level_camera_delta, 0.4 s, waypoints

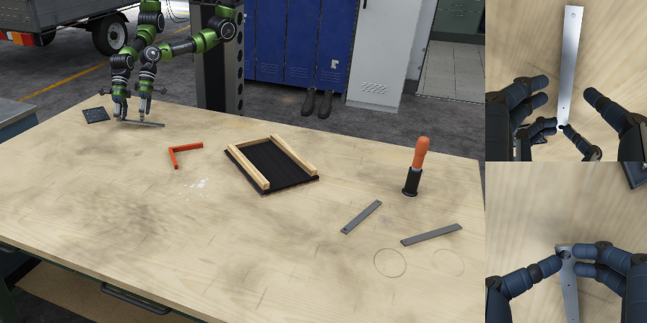R -516 729 1499, -11 99 -9, -4 8 100, 10, tips 0 -13 129, 12 15 131, -12 15 131. L -415 702 1501, -21 98 2, 3 3 -100, 41, tips 0 29 145, 12 -29 147, -12 -29 147. Base. Camera 764, 0 53 85, 100 0 0

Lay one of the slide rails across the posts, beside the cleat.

R500500500500500500490t500508495i500494497m500493496 L495517501498500500487t500494498i500504500m500505499
